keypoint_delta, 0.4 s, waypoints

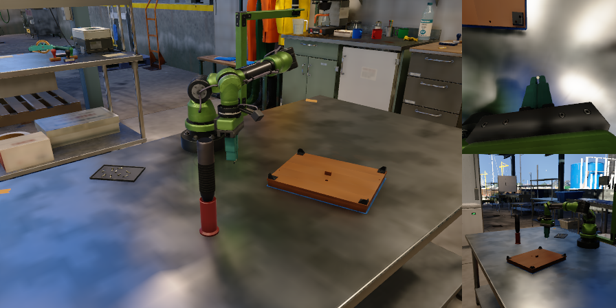R -3 444 991, 3 100 -4, -34 -2 -94, 5. Camera 534, -1 40 91, 100 2 0

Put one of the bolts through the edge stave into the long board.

R550512523559489488570489495
